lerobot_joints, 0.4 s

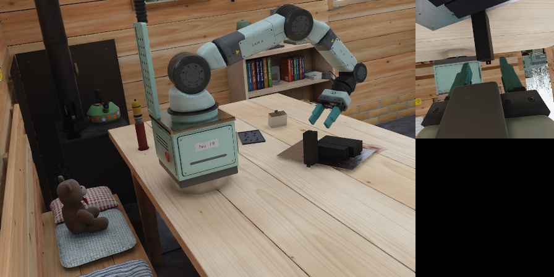R joints 8 68 12 70 -21 98 -6, 426 -92 142, -78 -20 -59, 26 -97 -1, 55. Camera -417 -1296 622, 32 89 -33, 92 -37 -11
{"j1.pos": 7.9, "j2.pos": 68.1, "j3.pos": 11.6, "j4.pos": 69.5, "j5.pos": -21.4, "j6.pos": 97.6, "j7.pos": -5.6, "grip.pos": 58}

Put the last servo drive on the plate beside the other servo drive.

{"j1.pos": 4.1, "j2.pos": 66.0, "j3.pos": 11.9, "j4.pos": 75.1, "j5.pos": -27.3, "j6.pos": 93.6, "j7.pos": -8.5, "grip.pos": 58}
